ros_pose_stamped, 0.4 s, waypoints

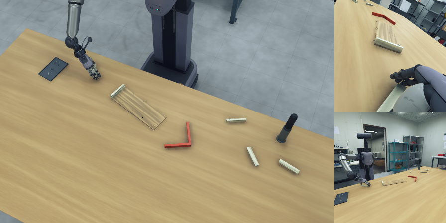R 524 -179 19, -24 32 -92, 68 73 7, 81, tips 12 -15 100, 17 89 104, 3 93 103, -11 95 100. Base. Camera 1472 723 1552, -48 -23 -85, -42 91 -1
pose: {position: {x: 0.5236, y: -0.1793, z: 0.0189}, orientation: {x: -0.353, y: -0.913, z: -0.106, w: 0.173}}
gripper: {position: 0.0806}
thumb: {thumb_x: 0.0124, thumb_y: -0.0151, thumb_z: 0.1004}
index: {index_x: 0.0171, index_y: 0.0894, index_z: 0.1040}
middle: {middle_x: 0.0032, middle_y: 0.0932, middle_z: 0.1031}
ring: {ring_x: -0.0106, ring_y: 0.0946, ring_z: 0.1001}
base: {forward: 0.0000, left: 0.0000, turn_left: 0.000}

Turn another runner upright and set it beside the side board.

pose: {position: {x: 0.5248, y: -0.1803, z: 0.0204}, orientation: {x: -0.350, y: -0.903, z: -0.128, w: 0.214}}
thumb: {thumb_x: 0.0123, thumb_y: -0.0210, thumb_z: 0.0974}
index: {index_x: 0.0181, index_y: 0.1015, index_z: 0.0970}
middle: {middle_x: 0.0032, middle_y: 0.0993, middle_z: 0.0993}
ring: {ring_x: -0.0106, ring_y: 0.1006, ring_z: 0.0961}
base: {forward: 0.0000, left: 0.0002, turn_left: 0.000}
